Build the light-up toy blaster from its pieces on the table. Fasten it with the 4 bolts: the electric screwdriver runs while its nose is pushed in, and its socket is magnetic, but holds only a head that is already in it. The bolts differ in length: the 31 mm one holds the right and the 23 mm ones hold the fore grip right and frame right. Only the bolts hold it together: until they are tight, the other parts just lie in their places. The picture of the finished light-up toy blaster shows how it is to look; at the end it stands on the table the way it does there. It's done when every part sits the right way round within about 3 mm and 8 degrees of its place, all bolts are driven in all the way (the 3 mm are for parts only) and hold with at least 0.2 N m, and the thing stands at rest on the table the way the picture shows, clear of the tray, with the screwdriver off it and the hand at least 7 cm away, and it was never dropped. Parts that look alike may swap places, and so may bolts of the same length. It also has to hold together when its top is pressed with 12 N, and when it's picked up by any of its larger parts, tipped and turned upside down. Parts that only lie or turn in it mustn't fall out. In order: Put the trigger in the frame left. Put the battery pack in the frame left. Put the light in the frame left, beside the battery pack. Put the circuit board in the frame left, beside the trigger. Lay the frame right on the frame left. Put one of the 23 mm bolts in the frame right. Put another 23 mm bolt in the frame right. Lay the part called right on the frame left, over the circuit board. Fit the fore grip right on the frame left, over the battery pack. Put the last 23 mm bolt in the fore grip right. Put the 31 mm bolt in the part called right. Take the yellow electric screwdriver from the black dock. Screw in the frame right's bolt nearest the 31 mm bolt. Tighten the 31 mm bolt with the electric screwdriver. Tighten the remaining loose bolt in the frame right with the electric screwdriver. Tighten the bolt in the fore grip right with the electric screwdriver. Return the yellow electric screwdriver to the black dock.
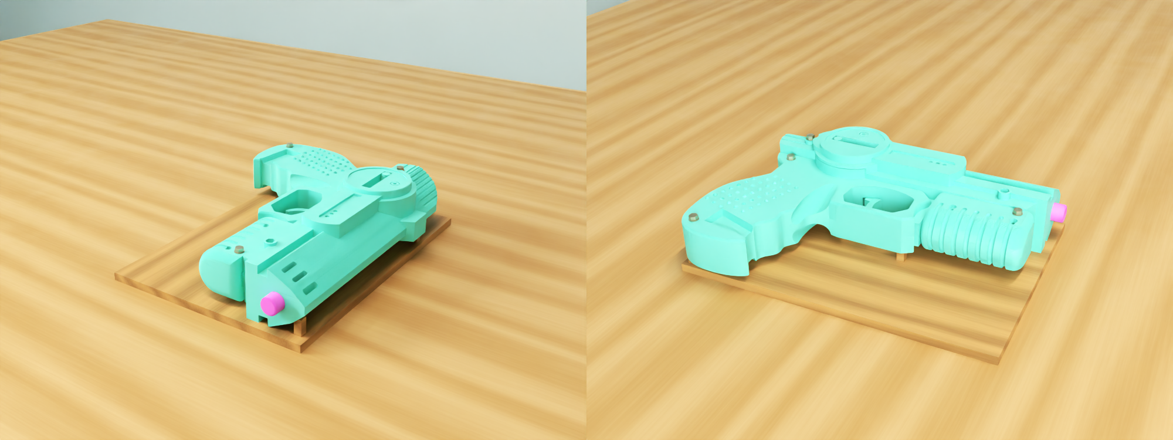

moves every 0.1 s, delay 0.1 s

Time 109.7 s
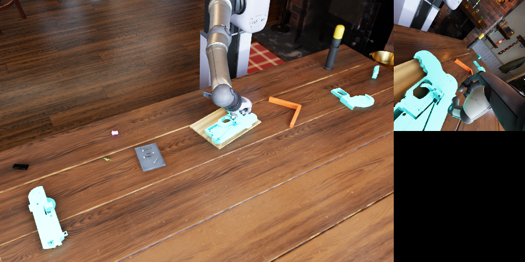C542 R542702499506599514575486564007t514525590i515554591m505537562r491534555e525651548

hold
R500499502
hold
hold
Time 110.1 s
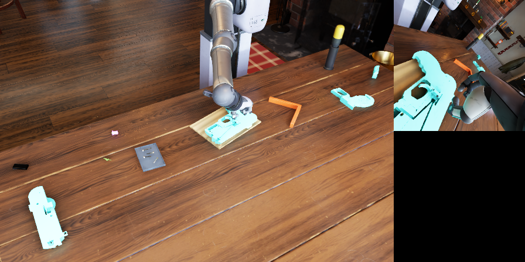C542 R542701499506599514575486564007t514525590i515554591m505537562r491534555e529654548

hold
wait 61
B500499500
B498494500
B496486500
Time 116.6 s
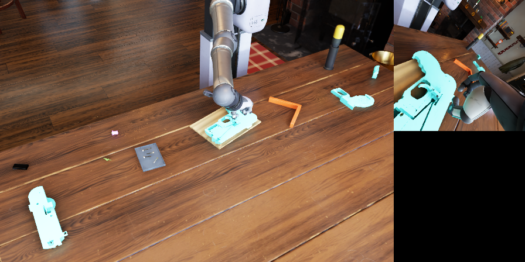C542 R542701499506599514575486564007t514525590i515554591m505537562r491534555e529655548

B493478500
B491470500
B488462500
B487455500
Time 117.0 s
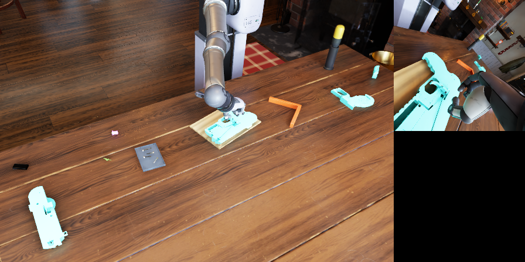C542 R534701497506599514575486564007t514525590i515554591m505537562r491534555e520655546

B485449500
B483444500
B481440500
B481437500
